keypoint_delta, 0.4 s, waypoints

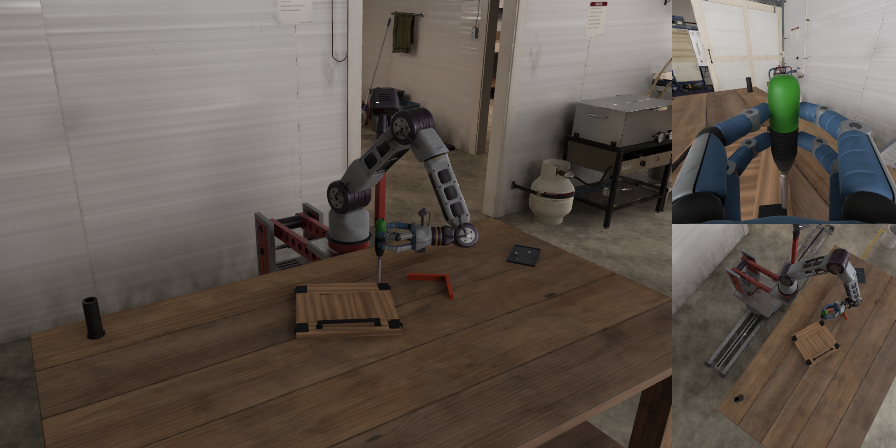R 137 704 1595, -100 1 1, 1 -1 100, 24, tips 19 -20 146, 18 21 146, -18 20 145, -18 -21 146. Base. Camera 881, 0 38 92, 100 0 0

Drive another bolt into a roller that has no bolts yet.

R500503500500500515500500485t500530484i501457473m501460477r501541476 B500500500
